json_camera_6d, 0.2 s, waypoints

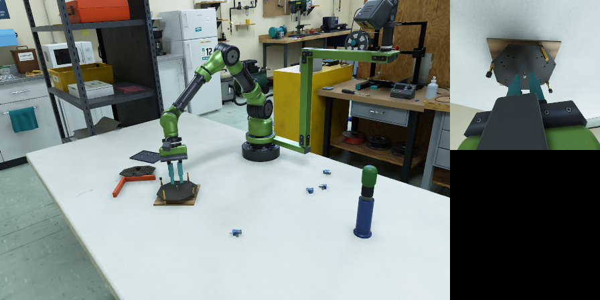R -173 107 1162, 10 99 12, 99 -12 11, 20. Camera 590, -6 -92 -38
{"arm": {"position": [-0.173, 0.107, 1.162], "rotation": [-0.127, -0.106, 0.986, 0.986, -0.117, 0.115], "gripper": 0.020}}

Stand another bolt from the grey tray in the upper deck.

{"arm": {"position": [-0.173, 0.107, 1.162], "rotation": [-0.149, -0.342, 0.928, 0.987, -0.113, 0.117], "gripper": 0.020}}
